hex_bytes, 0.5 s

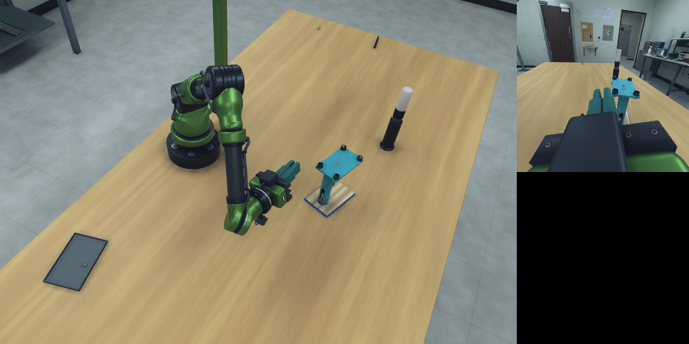R 126 787 742, 63 -1 78, 75 -24 -61, 6. Camera 1724, 3 74 68, 100 -4 0

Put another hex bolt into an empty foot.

833994AE77A7AEBA92FFF
